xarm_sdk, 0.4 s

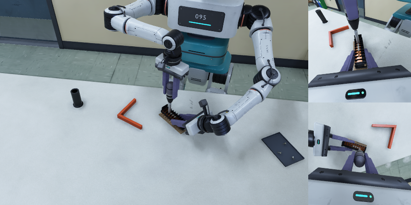R 455 -41 152, 0 0 -100, -36 -93 0, 35. L 480 6 29, -43 -70 -57, -85 52 0, 38. Base. Camera 1307 172 961, -67 -23 -70, -32 95 0
right.set_servo_cartesian([454.7, -41.2, 151.9, 180.0, 0.1, -20.9])
right.set_gripper_position(235)
left.set_servo_cartesian([479.8, 5.6, 29.2, 179.8, -55.0, -121.3])
left.set_gripper_position(255)
base.move(0.0, 0.0, 0.0)

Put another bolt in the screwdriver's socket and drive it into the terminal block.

right.set_servo_cartesian([454.7, -41.2, 147.0, 179.9, 0.2, -21.0])
right.set_gripper_position(169)
left.set_servo_cartesian([480.1, 4.6, 28.3, 179.7, -54.3, -121.2])
left.set_gripper_position(189)
